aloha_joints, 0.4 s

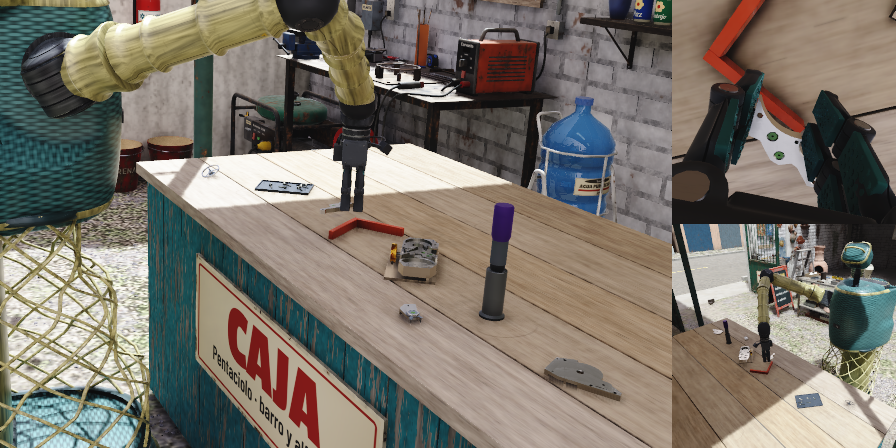R joints 119 37 45 110 -75 -59 -98, 699 -177 86, 0 0 -100, -37 -93 0, 44. Torso joints 584. Base. Camera -11 -1999 643, 33 89 -30, 94 -33 6
[2.079, 0.654, 0.785, 1.928, -1.313, -1.029, -1.715, 0.39, 0.584, 0.000, 0.000, 0.000]

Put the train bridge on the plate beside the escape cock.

[2.107, 0.700, 0.728, 1.894, -1.288, -1.026, -1.509, 0.28, 0.585, 0.000, 0.000, 0.000]
